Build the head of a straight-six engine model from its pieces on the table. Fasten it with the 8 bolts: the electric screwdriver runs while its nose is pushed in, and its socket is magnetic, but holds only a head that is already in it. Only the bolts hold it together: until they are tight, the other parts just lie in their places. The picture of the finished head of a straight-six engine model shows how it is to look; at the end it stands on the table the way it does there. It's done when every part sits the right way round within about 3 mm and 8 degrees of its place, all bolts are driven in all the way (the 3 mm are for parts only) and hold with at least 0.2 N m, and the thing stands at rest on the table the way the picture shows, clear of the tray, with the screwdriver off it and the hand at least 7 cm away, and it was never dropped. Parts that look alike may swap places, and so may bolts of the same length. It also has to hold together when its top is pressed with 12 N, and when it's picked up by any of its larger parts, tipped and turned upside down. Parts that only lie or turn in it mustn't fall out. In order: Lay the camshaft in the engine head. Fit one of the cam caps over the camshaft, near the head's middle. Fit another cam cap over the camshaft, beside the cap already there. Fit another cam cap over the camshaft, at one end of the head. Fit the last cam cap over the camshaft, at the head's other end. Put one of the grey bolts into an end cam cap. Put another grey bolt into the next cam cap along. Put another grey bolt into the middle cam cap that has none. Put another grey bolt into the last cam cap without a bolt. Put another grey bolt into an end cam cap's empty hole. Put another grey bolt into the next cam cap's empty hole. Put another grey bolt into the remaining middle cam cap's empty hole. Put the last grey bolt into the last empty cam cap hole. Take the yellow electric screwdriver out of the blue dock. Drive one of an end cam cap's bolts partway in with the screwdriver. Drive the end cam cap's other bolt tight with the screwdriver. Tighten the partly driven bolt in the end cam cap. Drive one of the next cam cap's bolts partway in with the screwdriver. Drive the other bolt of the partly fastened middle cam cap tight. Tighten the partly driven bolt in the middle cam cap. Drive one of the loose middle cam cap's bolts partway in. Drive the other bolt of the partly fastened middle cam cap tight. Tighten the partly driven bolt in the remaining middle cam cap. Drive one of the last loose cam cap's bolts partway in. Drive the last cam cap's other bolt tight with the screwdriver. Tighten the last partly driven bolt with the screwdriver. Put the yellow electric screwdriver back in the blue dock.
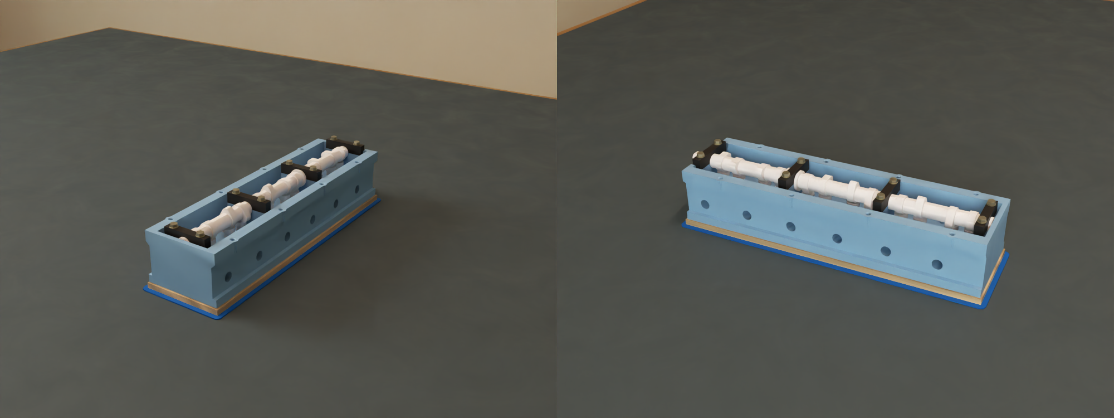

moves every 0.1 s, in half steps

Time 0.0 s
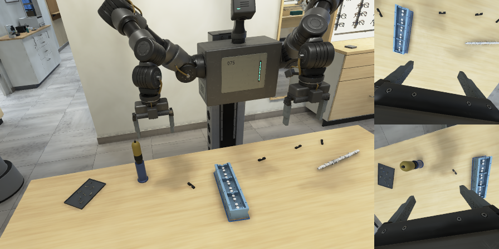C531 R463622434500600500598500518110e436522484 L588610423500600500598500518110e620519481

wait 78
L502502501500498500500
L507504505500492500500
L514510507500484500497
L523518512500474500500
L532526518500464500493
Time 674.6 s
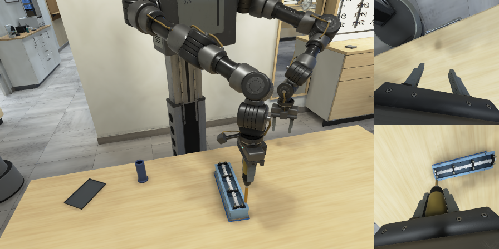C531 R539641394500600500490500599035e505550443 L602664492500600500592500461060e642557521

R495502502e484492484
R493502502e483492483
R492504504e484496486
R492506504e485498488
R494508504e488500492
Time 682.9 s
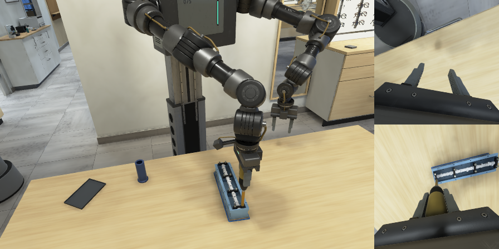C531 R536646394500600500490500599035e500551439 L602664493500600500592500461060e642557521

hold
hold
hold
hold
R500506500
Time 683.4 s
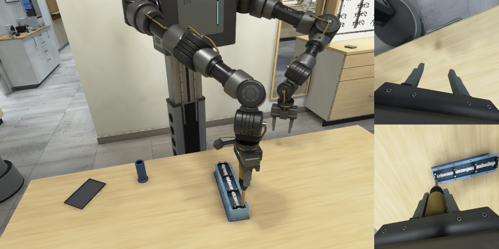C531 R537646395500600500490500599035e500551439 L602664493500600500592500461060e642557521

hold
hold
hold
hold
hold
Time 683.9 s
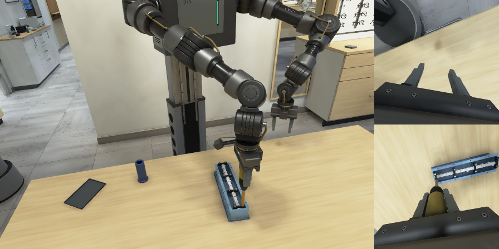C531 R537646395500600500490500599035e501551440 L602664493500600500592500461060e642557521

hold
R498506499
R498508499
hold
hold
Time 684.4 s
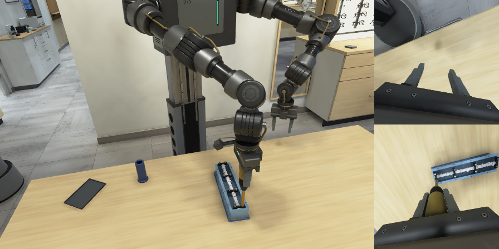C531 R537646394500600500490500599035e501551440 L602664493500600500592500461060e642557521

hold
hold
hold
R500508500
hold
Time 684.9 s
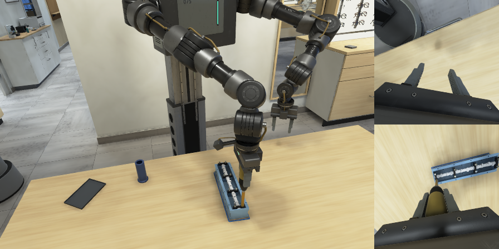C531 R537647394500600500490500599035e501551440 L602664493500600500592500461060e642557521

hold
R498506499
hold
hold
hold
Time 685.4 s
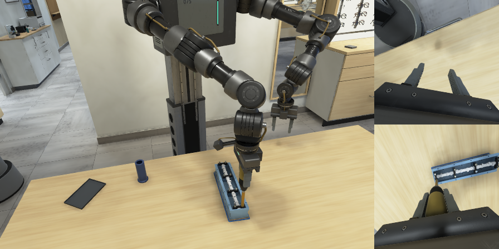C531 R537647394500600500490500599035e501552440 L602664493500600500592500461060e642557521

hold
hold
R498504499
R500502500
R500500500
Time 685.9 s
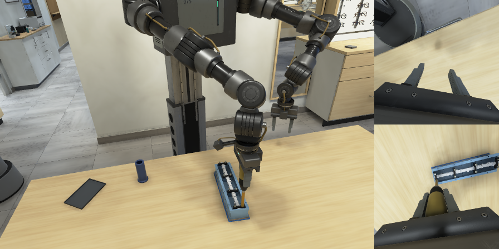C531 R537647395500600500489500599035e501551440 L602664493500600500592500461060e642557521

R500500500
R498500499
hold
hold
hold
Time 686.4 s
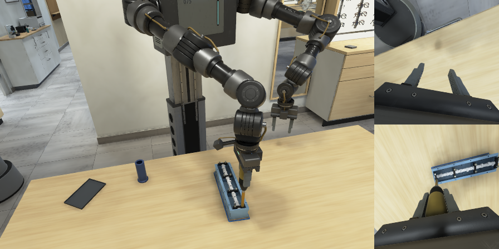C531 R537646394500600500490500599035e500551439 L602664493500600500592500461060e642557521

hold
hold
hold
hold
hold
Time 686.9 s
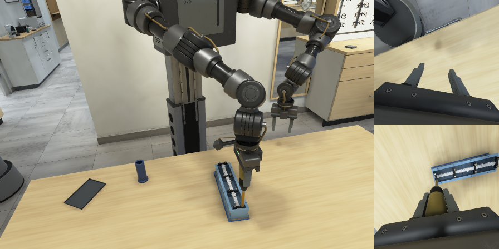C531 R537646394500600500490500599035e500551439 L602664493500600500592500461060e642557521

hold
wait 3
R499502502
R499504502
hold
R500506500
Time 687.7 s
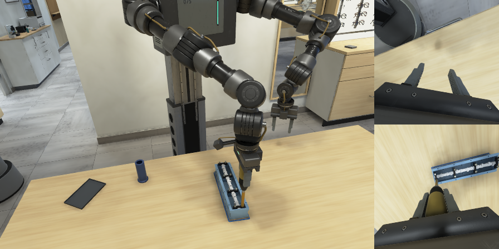C531 R537646395500600500490500599035e500551439 L602664493500600500592500461060e642557521

R498506499
hold
hold
R500506500
hold
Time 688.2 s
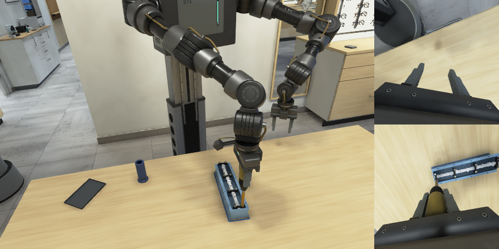C531 R537647395500600500489500599035e501551440 L602664493500600500592500461060e642557521

hold
hold
hold
R498506499
hold
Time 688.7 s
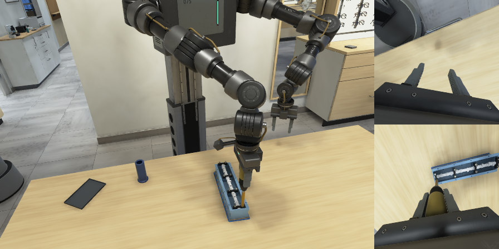C531 R537647395500600500490500599035e501552440 L602664493500600500592500461060e642557521

hold
hold
hold
hold
R500506500
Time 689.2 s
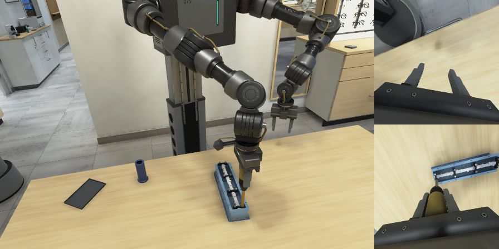C531 R537647395500600500490500599035e501552440 L602664493500600500592500461060e642557521

R500508500
hold
hold
hold
hold
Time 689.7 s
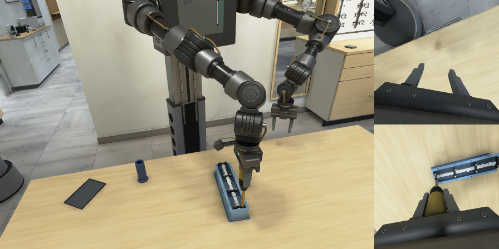C531 R537647395500600500490500599035e501552441 L602664493500600500592500461060e642557521

R498504499
R500502500
R500500500
R500500500
hold
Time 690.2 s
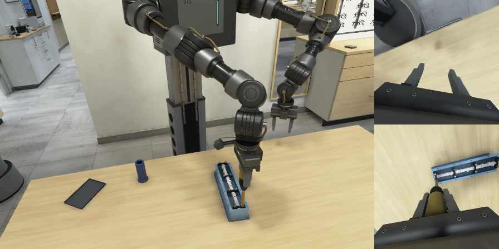C531 R537646395500600500490500599035e501551440 L602664493500600500592500461060e642558521

hold
hold
hold
hold
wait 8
R500502500
